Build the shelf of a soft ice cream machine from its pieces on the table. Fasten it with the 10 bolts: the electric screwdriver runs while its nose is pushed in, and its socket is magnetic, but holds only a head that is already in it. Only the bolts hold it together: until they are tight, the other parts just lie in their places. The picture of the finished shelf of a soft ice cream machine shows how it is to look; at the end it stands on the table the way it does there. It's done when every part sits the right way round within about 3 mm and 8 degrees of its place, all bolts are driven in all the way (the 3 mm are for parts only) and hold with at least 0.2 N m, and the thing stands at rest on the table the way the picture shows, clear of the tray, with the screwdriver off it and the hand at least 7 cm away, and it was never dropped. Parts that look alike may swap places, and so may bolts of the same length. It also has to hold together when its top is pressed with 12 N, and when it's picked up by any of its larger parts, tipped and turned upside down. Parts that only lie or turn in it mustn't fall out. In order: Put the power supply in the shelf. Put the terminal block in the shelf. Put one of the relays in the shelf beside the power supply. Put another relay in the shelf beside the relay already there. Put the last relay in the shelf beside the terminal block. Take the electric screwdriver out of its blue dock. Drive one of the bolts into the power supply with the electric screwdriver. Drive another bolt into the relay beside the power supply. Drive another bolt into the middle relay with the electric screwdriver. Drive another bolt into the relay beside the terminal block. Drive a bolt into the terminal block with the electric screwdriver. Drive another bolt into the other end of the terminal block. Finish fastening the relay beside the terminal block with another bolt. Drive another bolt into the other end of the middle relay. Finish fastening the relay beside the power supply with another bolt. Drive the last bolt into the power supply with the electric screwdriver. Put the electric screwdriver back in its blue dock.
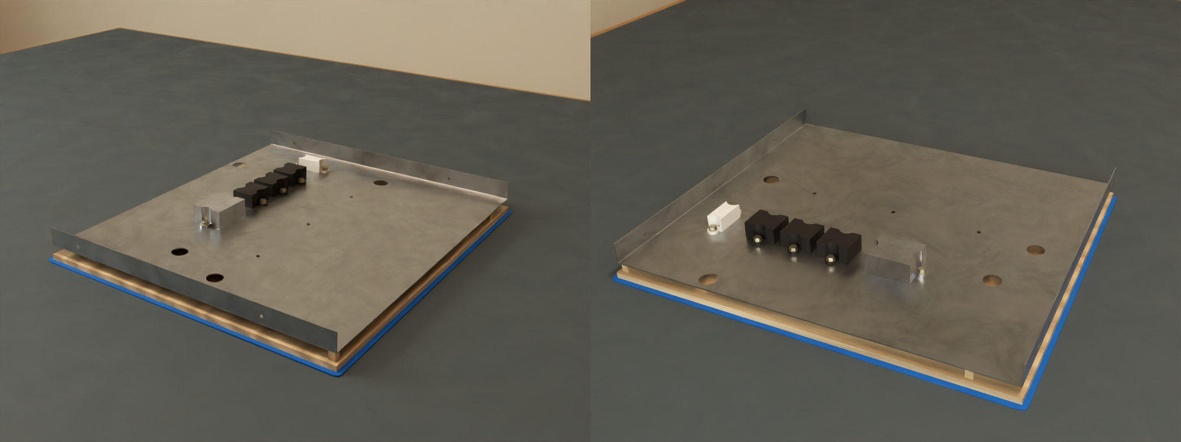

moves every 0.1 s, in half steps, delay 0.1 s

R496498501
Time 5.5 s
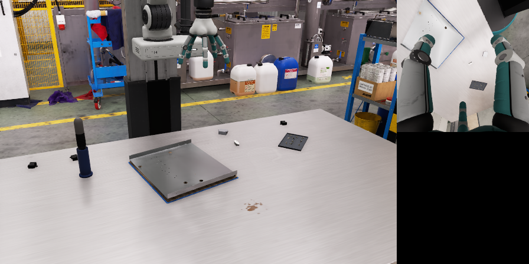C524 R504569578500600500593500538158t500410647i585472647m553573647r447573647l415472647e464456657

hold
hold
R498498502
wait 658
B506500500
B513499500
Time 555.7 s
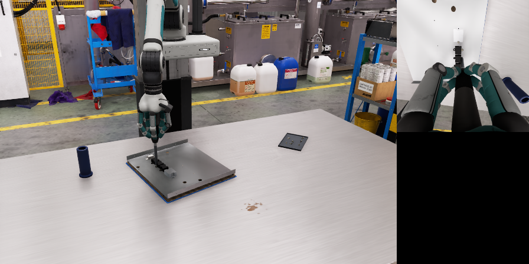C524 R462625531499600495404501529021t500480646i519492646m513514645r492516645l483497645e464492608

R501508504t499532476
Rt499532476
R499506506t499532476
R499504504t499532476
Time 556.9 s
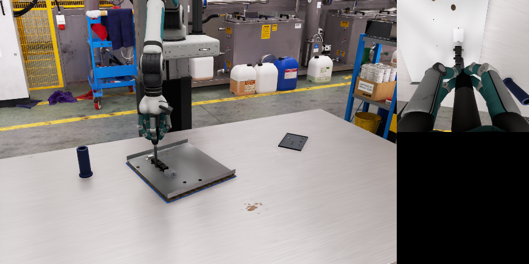C524 R462627531499600495404501529021t500481646i519492646m513514645r492516645l482498645e464493607

Rt499532476
R499506504t499528480i463515468m476472471r518467470l539505467
R499512504t499523485i469513476m480477479r514472478l533503475
R499518504t499519489i474511482m483481485r511476484l528502482
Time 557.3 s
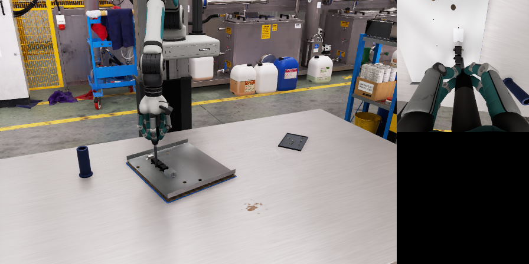C524 R462627531499600495404501529021t500480646i519492646m513514645r492516645l482497645e464493607

R501520504t499517491i477510485m485484488r509479487l525501485
R501524504t500516492i480508488m486484488r509482489l520503489
R499526506t500514493i481507489m487486489r509484490l519503490
R499526506t500513493i483507490m488487490r508485491l518502491
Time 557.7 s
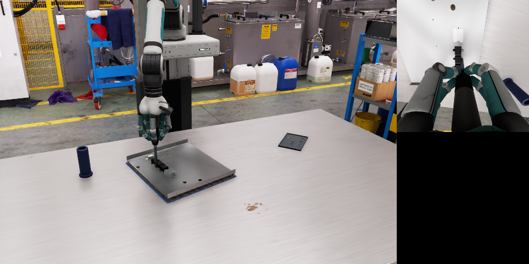C524 R462628531499600495404501529022t500480646i519492646m513514646r491516645l482497645e464494606

R499528506i484507491m489487491l517502492
Rt500512494m489488491r507486492l516502492
R499528506i485506491m489488492
Ri485506492
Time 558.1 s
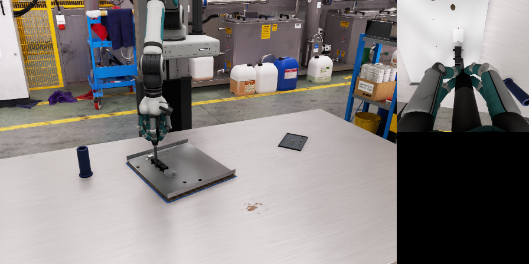C524 R462628531499600494404501529023t500480646i519492646m513515646r491517645l482497645e464494606

R499530506m490489492r506487493l515501492
hold
Rt500511495l515501493
Ri486506492
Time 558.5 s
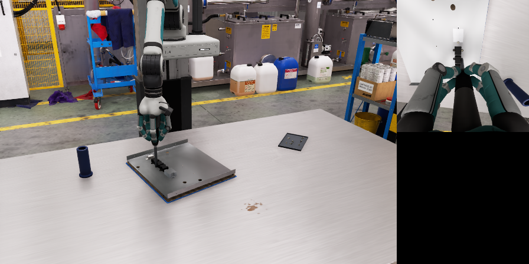C524 R462628531499600494404501529023t500480646i519492646m513515645r491517645l481497645e464494606

Rm490489493
hold
Ri486506493
R499530506
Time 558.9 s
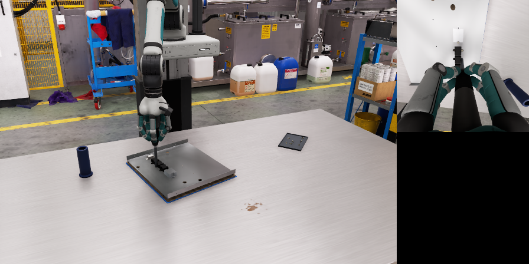C524 R462628531499600494404501529023t500480646i519492646m513515645r491517645l481497645e464494606

hold
hold
hold
hold
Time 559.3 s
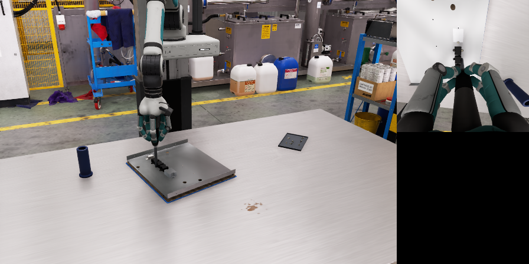C524 R462628531499600494404501529023t500480646i519492646m513515645r491517645l481497645e464494606

hold
R499530506
hold
hold
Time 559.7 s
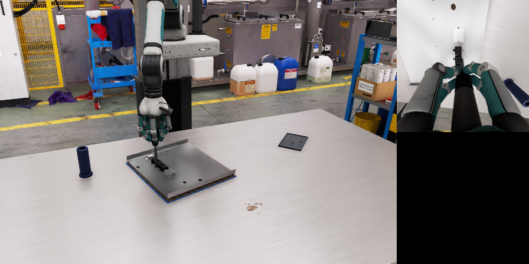C524 R462629531499600495404501529024t500480646i518489646m516513645r494518645l482500645e464494606

hold
hold
hold
hold
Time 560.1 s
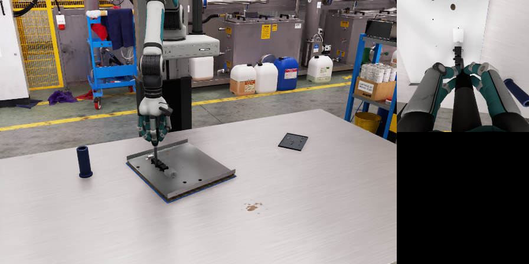C524 R462629531499600494404501529023t500480646i519491646m514514646r492517645l481499645e464494606

hold
hold
hold
hold
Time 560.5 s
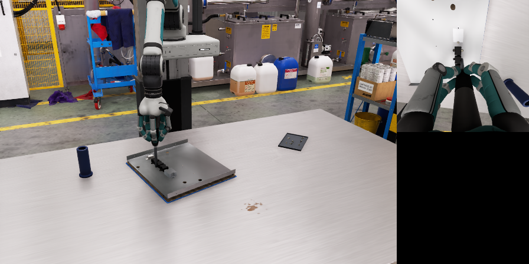C524 R462629531499600494404501529023t500480646i519491646m514514646r492517645l481499645e464494606

hold
Rt500519489i475511484m482481484r511478485l525503485
R499528506t500529480i463515469m475471470r519467471l538506470
R499524506t500533476i460516463m472468464r521464465l541507464
